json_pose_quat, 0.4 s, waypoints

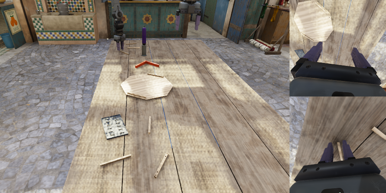R -172 -322 31, 0 0 -100, -67 75 0, 32. L 485 89 360, 0 0 -100, 0 100 0, 94. Base. Camera 1530 -193 595, -84 5 -54, 5 100 1
{"right": {"position": [-0.172, -0.322, 0.031], "rotation": [0.002, 0.356, -0.935, -0.001], "gripper": 0.032}, "left": {"position": [0.485, 0.089, 0.360], "rotation": [0.000, 0.002, -1.000, -0.001], "gripper": 0.094}, "base": [0.000, 0.000, 0.000]}

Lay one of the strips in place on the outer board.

{"right": {"position": [-0.174, -0.321, 0.015], "rotation": [-0.002, 0.350, -0.937, 0.004]}, "left": {"position": [0.486, 0.089, 0.360]}}
